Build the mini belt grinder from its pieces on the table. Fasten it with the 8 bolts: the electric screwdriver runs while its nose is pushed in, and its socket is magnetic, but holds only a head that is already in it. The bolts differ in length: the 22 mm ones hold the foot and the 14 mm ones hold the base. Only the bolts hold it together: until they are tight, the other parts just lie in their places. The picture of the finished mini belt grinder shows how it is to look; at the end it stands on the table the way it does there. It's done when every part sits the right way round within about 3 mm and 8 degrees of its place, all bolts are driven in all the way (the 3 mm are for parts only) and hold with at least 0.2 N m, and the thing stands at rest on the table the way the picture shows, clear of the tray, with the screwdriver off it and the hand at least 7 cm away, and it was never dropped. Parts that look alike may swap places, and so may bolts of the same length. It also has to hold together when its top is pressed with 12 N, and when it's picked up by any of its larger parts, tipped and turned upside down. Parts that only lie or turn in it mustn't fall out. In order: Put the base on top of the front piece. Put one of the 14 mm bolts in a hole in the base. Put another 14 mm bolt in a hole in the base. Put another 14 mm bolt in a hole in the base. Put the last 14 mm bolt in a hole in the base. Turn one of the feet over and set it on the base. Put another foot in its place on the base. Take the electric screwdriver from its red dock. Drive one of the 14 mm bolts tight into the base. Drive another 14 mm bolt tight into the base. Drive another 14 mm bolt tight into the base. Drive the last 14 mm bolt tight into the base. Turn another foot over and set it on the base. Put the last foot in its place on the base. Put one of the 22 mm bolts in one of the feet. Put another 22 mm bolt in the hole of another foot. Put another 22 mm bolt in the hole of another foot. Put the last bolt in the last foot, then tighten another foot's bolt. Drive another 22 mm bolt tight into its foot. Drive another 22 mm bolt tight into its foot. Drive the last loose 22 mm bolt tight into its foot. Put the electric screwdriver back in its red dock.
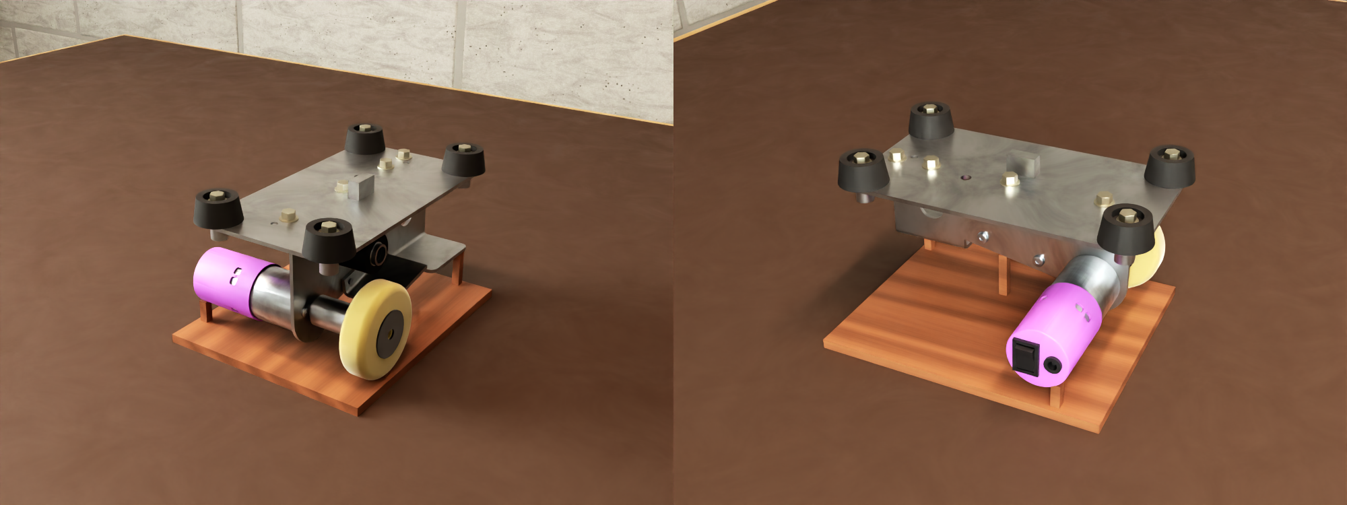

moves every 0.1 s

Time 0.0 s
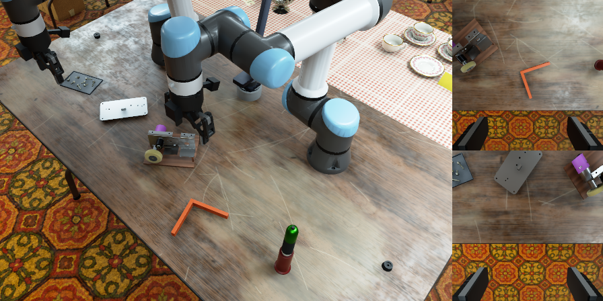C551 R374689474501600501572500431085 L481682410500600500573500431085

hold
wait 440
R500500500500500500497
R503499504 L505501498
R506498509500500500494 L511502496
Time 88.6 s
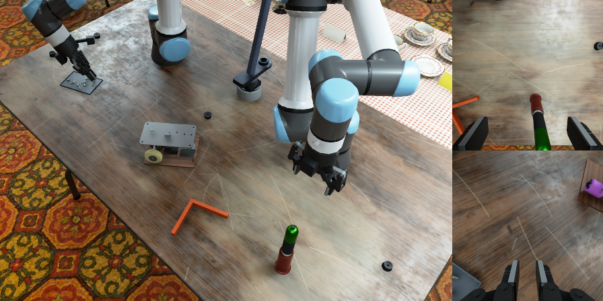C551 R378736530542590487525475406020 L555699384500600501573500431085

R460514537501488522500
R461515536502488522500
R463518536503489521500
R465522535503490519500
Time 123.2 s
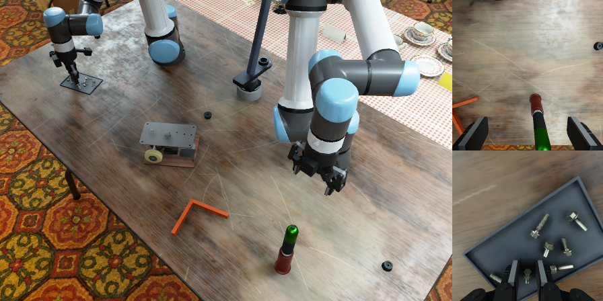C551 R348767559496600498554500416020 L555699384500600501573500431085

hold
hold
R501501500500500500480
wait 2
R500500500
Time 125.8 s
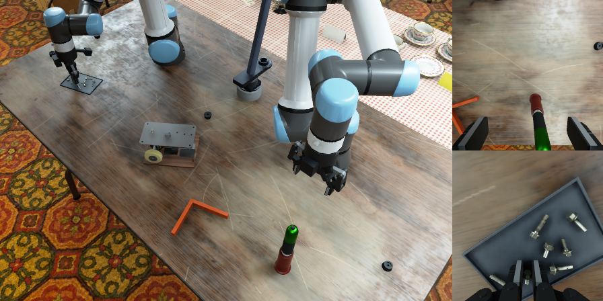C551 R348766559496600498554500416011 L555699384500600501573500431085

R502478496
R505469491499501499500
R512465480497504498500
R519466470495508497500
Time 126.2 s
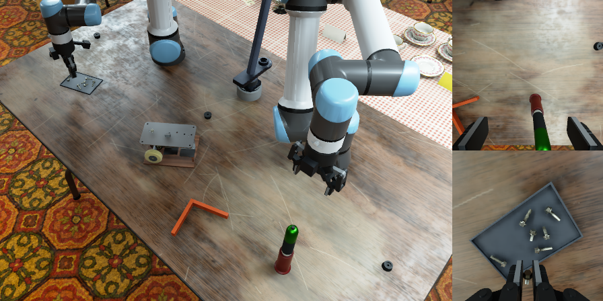C551 R351754554496600496552498415011 L555699384500600501573500431085

R523470464492512496500
R526474460489515494500
R529478458487518492500
R530481457485520490500
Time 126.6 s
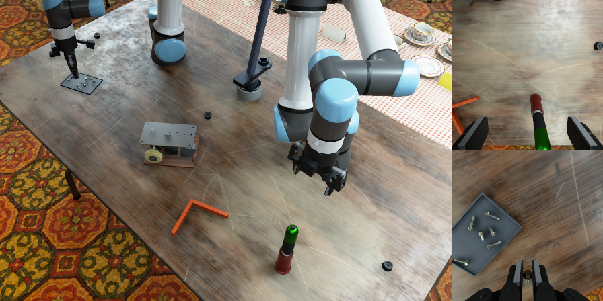C551 R362742537501598482531483406011 L555699384500600501573500431085

R532483457484520489500
R533485458485520487500
R534486459486520486500
R536486459485520485500
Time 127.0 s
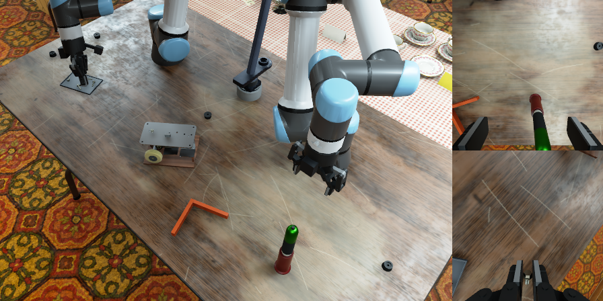C551 R376735519509592461496461408011 L555699384500600501573500431085

R538487461485520484500
R539489462486519482500
R540490463487518480500
R542491465487518479500
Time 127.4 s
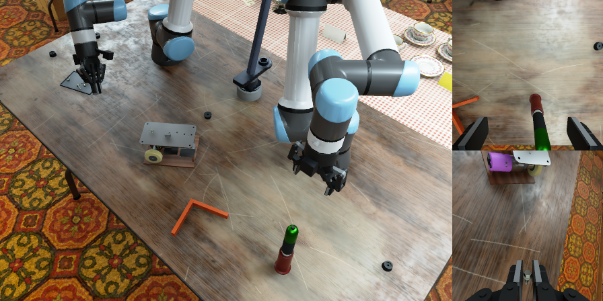C551 R393730502516579441459451423011 L555699384500600501573500431085

R544492466487518478500
R545494467487517477500
R546496469487515476500
R547497471487514475500
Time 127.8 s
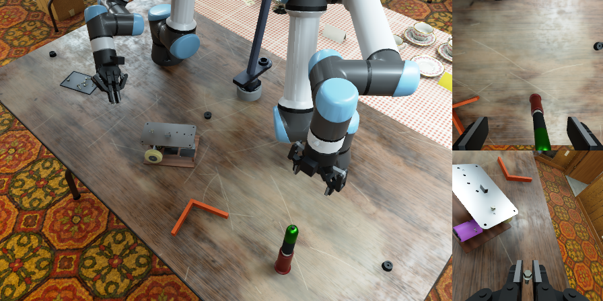C551 R412727487521562424426459447011 L555699384500600501573500431085

R546499475487511475500
R546501478488509475500
R547503480490507477500
R549507481491505480500
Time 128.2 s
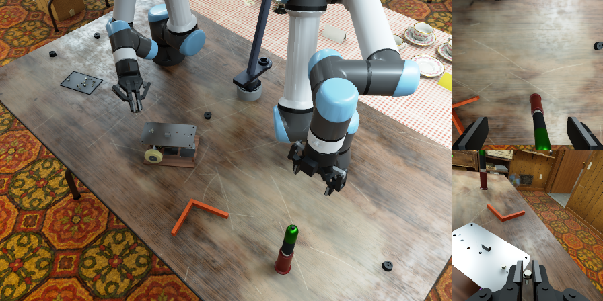C551 R432727476525542413408482465011 L555699384500600500573500431085

R550511483492504483500
R548513485494502488500
R538517489496501493500
R523520493
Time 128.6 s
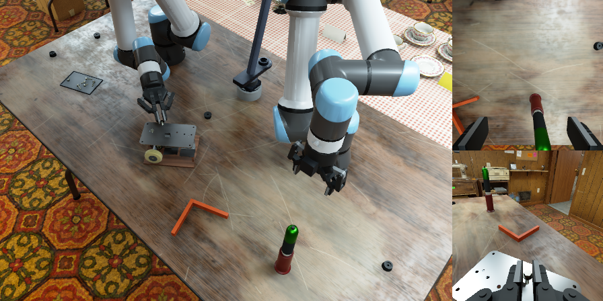C551 R451733470527531409404496471011 L555699384500600500573500431085

R511518497
R504514499
R501509500
hold
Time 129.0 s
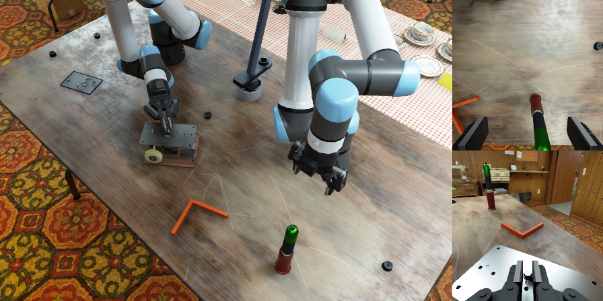C551 R454739469527530409404496471011 L555699384500600500573500431085

hold
hold
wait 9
R500501500
R500503501
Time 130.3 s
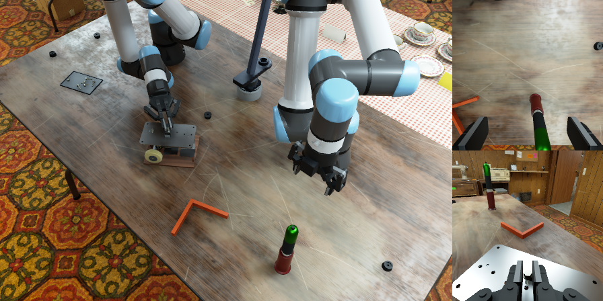C551 R454739469527530409405496471011 L555699384500600501573500431085

R500504501
R500504501
R500504500
R500503500
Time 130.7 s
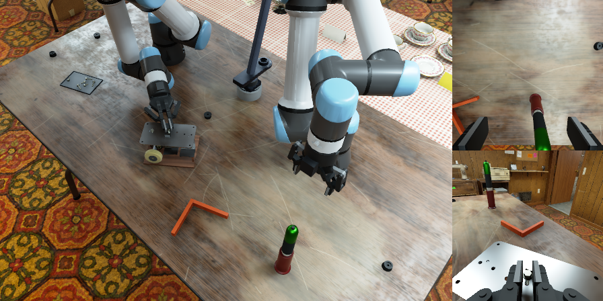C551 R454741469527530409404496471011 L555699384500600500573500431085

R500502500
hold
hold
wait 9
R500501500
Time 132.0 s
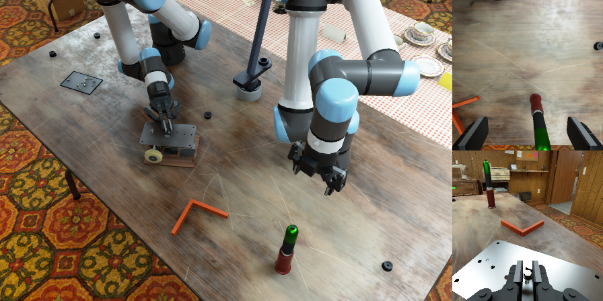C551 R454742469527530409405496471011 L555699384500600501573500431085

hold
R499501500
R499502500
hold
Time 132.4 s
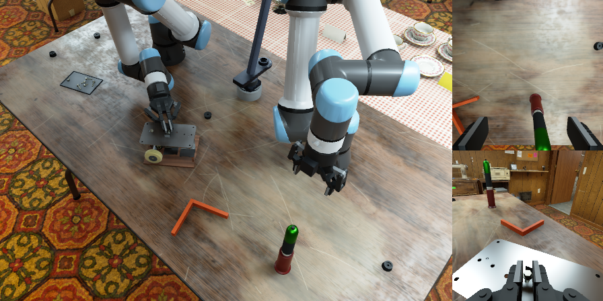C551 R454742469527530409405496470011 L555699384500600501573500431085

hold
hold
hold
hold
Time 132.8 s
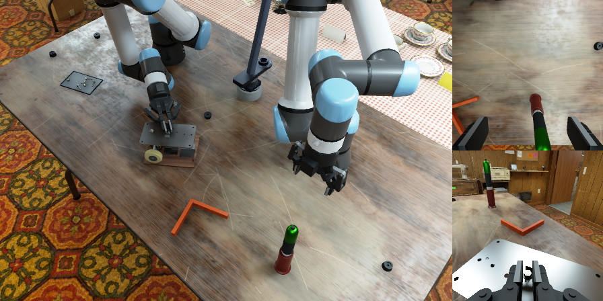C551 R454742469527530409405496470011 L555699384500600501573500431085

hold
hold
hold
hold
hold
hold
hold
hold
hold
hold
hold
R500500500
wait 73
R500500500500500500515
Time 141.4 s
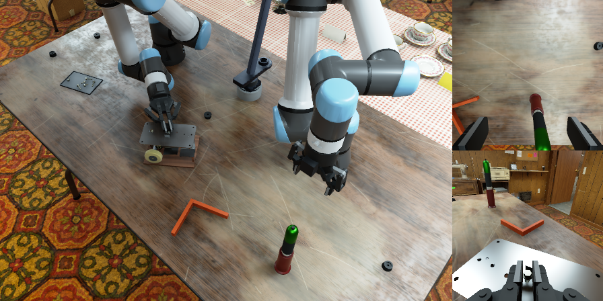C551 R454742469527530409405496471011 L555699384500600501573500431085

R500500500500500500505
hold
hold
R500497500
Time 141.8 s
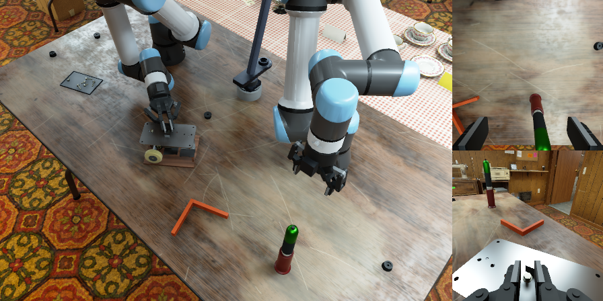C551 R454742469527530409405496471016 L555699384500600501573500431085

R500491500
R496485501
R488480503
R477479507502501500500
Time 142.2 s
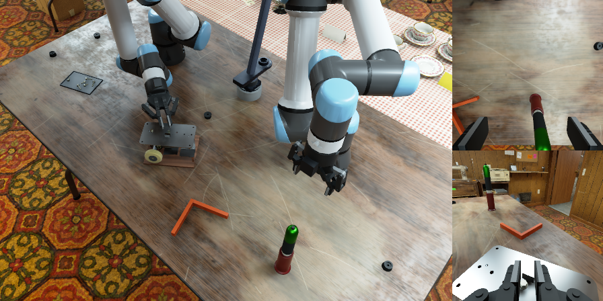C551 R452736470527530408404496471016 L555699384500600501573500431085

R464482511506501499500
R454488514510502498500
R450492517514505497500
R449495520518507497500
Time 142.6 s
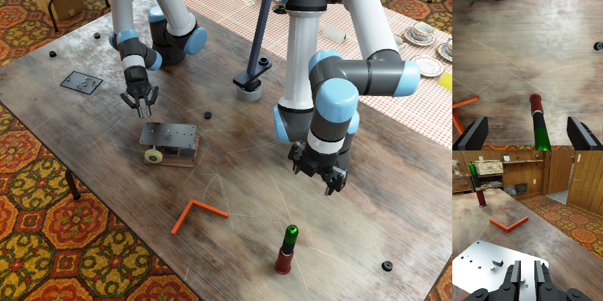C551 R433730476525540412403503474016 L555699384500600501573500431085

R450498523520508497500
R452499526522509497500
R454501528523510498500
R454501531523512499500
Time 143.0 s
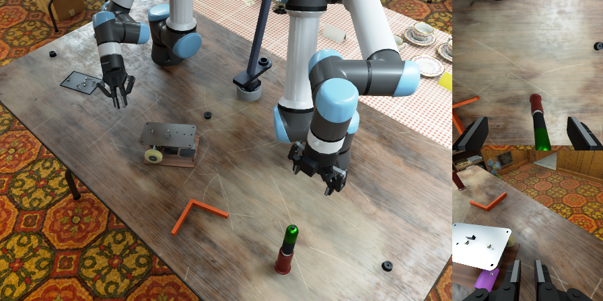C551 R412730487518563425402515489016 L555699384500600501573500431085

R456504532522513500500
R457505534522513501500
R458507536522513501500
R458508539521514502500
